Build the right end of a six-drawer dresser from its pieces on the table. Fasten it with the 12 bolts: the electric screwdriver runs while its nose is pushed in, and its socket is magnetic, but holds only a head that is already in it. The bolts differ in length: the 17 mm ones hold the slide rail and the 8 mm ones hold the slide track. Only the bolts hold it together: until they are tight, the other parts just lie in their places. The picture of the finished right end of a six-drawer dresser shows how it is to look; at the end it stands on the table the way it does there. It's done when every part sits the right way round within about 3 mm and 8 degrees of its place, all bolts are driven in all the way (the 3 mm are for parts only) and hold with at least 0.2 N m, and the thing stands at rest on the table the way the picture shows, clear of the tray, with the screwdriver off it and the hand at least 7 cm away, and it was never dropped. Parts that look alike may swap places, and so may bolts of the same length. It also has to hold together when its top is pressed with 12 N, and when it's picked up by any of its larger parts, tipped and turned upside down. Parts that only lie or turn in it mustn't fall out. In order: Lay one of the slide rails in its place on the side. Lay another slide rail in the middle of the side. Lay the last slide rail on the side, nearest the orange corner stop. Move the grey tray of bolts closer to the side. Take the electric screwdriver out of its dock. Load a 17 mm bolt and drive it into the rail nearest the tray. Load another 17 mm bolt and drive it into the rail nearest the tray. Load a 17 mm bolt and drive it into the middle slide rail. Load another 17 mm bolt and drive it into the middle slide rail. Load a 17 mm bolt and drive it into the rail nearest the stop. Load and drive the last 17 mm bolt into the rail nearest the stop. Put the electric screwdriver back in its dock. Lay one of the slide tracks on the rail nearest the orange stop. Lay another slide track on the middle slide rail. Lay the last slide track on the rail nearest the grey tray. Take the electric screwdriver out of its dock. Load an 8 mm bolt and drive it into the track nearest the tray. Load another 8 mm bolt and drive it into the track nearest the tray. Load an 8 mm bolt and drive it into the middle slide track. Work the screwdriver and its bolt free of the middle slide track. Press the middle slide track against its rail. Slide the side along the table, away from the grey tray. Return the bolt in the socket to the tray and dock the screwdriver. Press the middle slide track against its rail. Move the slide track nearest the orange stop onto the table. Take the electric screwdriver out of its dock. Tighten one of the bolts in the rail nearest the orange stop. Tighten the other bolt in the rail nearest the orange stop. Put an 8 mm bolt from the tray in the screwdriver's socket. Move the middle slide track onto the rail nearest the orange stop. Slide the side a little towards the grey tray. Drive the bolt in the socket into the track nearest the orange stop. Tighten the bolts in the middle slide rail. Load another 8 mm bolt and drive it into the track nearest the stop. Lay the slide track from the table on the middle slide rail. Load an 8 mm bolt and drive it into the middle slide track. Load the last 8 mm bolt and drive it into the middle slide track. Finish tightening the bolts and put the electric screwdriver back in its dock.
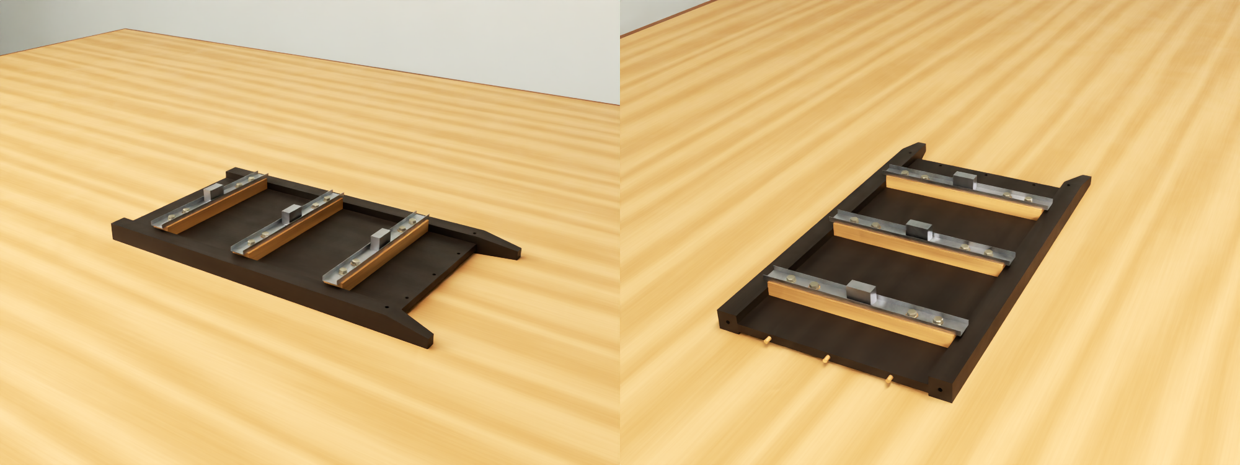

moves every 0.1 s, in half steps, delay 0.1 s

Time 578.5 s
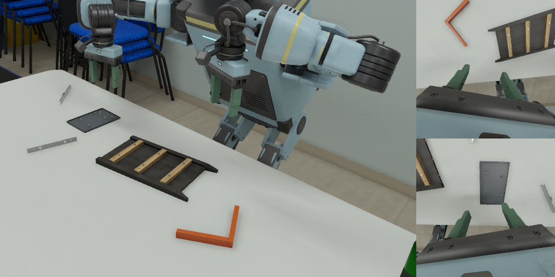C530 R424643574501600500409501541070e403596648 L515615485500600500448500586070e589575467

L582530452
L587532451500504500500e593532521
L588534450500506500500
L589532452500506500500
